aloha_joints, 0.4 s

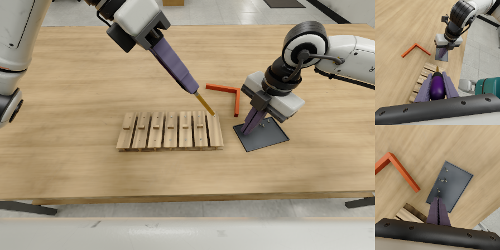R joints 85 50 -85 115 -90 90 121, 405 -185 23, -2 7 -100, -83 -55 -2, 2. L joints 75 25 -45 108 95 -98 22, 405 1 204, 0 -55 -83, -85 -44 29, 31. Torso joints 221. Base. Camera 143 0 419, 58 0 -82, 0 -100 0
[1.313, 0.437, -0.783, 1.879, 1.658, -1.710, 0.376, 0.24, 1.481, 0.872, -1.476, 2.005, -1.564, 1.564, 2.117, 0.01, 0.221, 0.000, 0.000, 0.000]

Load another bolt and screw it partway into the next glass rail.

[1.314, 0.437, -0.782, 1.879, 1.659, -1.710, 0.377, 0.00, 1.460, 1.025, -1.435, 2.138, -1.638, 1.459, 1.669, 0.00, 0.221, 0.000, 0.000, 0.000]
